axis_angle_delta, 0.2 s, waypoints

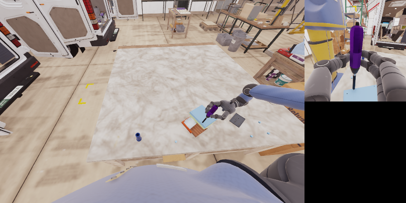R 477 -441 340, -28 95 -9, 96 28 -1, 23, tips 0 -23 176, 15 22 178, -15 23 177. Base. Head -4 51. Camera 130 -16 943, 62 -4 -78, -7 -100 -1

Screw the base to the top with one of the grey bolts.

position: 0.0 0.0 -0.1; rotation: -0.48 -0.79 -0.38 0.1; gripper: 0.8; thumb: 0.0 2.8 -1.2; index: 0.0 -2.3 -0.9; middle: 0.0 -2.2 -0.9
